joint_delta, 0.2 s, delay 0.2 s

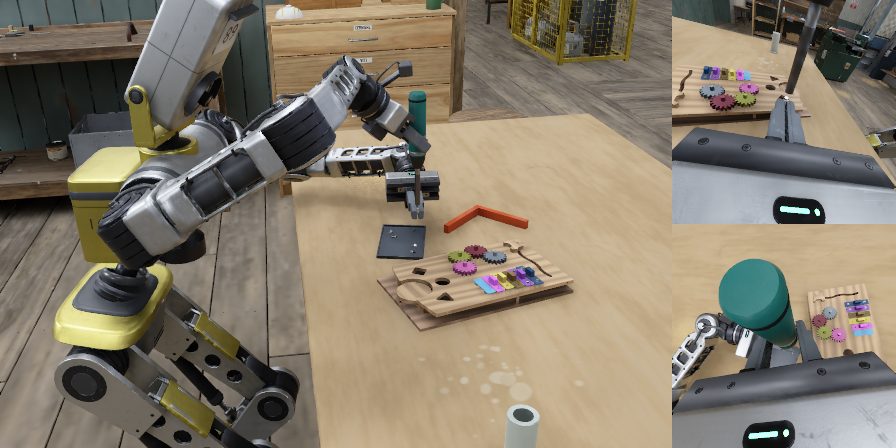R joints 121 4 -94 90 -100 65 -116, 480 135 245, 62 35 -70, 50 -87 1, 33. L joints 40 50 -35 90 -46 66 -74, 481 145 95, 9 -98 -17, -100 -9 0, 2. Torso joints 240. Base. Camera 447 -1137 691, -9 90 -43, 100 8 -4

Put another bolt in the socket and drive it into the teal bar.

R508491485504496495510468 L501501500501500500502498 T499 B500500500
